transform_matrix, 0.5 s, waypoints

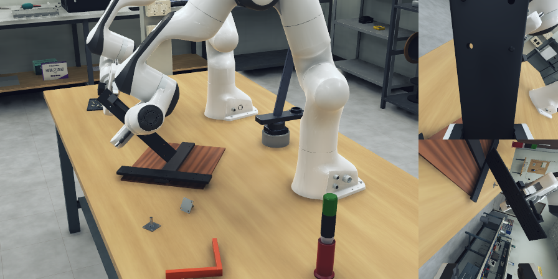R 540 -197 173, 20 92 -34, -14 37 92, 62. L 529 30 175, -5 -93 -37, -77 -20 61, 47. Camera 909 1616 789, -34 -86 -39, -93 38 -1
right matrix: -0.970 -0.144 0.197 0.540 0.133 0.366 0.921 -0.197 -0.205 0.919 -0.336 0.173; gripper: 0.062
left matrix: 0.635 -0.771 -0.054 0.529 -0.319 -0.198 -0.927 0.030 0.704 0.606 -0.371 0.175; gripper: 0.047

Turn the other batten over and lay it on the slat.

right matrix: -0.930 -0.187 0.317 0.532 0.117 0.668 0.735 -0.322 -0.349 0.721 -0.599 0.154; gripper: 0.008
left matrix: 0.057 -0.994 -0.088 0.486 -0.617 0.034 -0.786 0.021 0.785 0.099 -0.612 0.159; gripper: 0.037
